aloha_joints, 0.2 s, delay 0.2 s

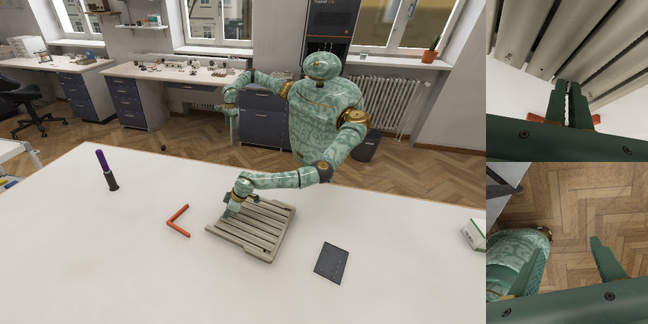R joints 134 80 -125 120 -119 101 -3, 412 -391 151, 0 0 -100, 17 -98 0, 58. L joints 83 24 -74 54 95 -73 11, 713 185 51, 33 -24 -91, 59 81 0, 6. Torso joints 244. Base. Camera 977 821 823, -39 -71 -58, -88 47 0
[1.446, 0.422, -1.295, 0.935, 1.665, -1.270, 0.193, 0.06, 2.332, 1.403, -2.183, 2.099, -2.076, 1.768, -0.055, 0.52, 0.244, 0.000, 0.000, 0.000]

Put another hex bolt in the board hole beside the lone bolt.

[1.433, 0.416, -1.295, 0.924, 1.654, -1.253, 0.183, 0.00, 2.332, 1.403, -2.183, 2.099, -2.076, 1.769, -0.056, 0.52, 0.244, 0.000, 0.000, 0.000]
